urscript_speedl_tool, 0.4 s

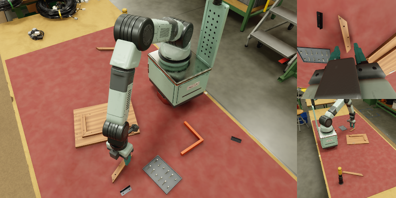R -120 861 416, 0 100 0, -86 0 51, 46. Camera 1690, -1 76 65, 100 1 0

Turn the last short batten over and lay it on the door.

speedl(in_tool([0.037, 0.003, 0.077, 0.00, 0.00, 0.00]), a=5)
rq_move(171)
